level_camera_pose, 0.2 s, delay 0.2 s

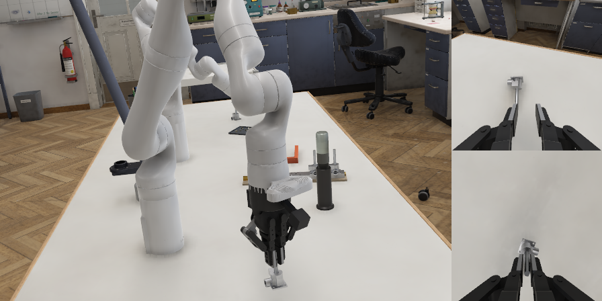R 42 509 901, 0 100 0, -84 0 -54, 10. L 93 559 2252, 70 65 28, 37 0 -93, 29. Camera 623, -3 31 95, 100 10 0
R511627475500600500416500446010 L523640813570565528537500407029

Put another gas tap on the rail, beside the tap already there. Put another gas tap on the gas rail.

R511627475500600500416500446000 L521640818571563531540500408029
